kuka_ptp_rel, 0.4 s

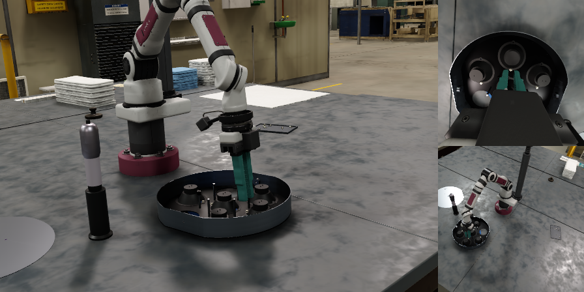R joints 9 43 96 -6 40 -34, 454 -58 53, 11 2 -99, 20 -98 0, 12. Camera 1169 -741 435, -73 63 -27, 66 75 -5

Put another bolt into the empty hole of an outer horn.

PTP_REL {A1 -0.85, A2 -2.59, A3 1.26, A4 -0.44, A5 1.61, A6 -1.27}
